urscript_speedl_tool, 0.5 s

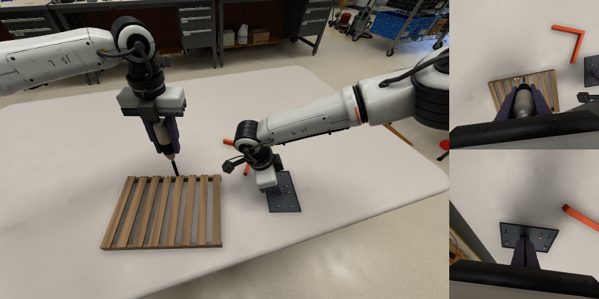R 169 514 290, 44 90 0, 0 0 100, 2. L -153 363 334, 0 100 -4, 100 0 -2, 36. Base. Head 1 48. Camera 533, 0 74 67, 100 0 0

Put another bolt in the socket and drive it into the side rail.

speedl(in_tool([0.000, 0.000, 0.000, 0.00, 0.00, 0.00]), a=5) # right
rq_move(254) # right
speedl(in_tool([0.001, 0.000, 0.004, 0.00, 0.00, 0.00]), a=5) # left
rq_move(203) # left
set_base([0.000, 0.000, 0.000])
set_head([0.00, 0.00])
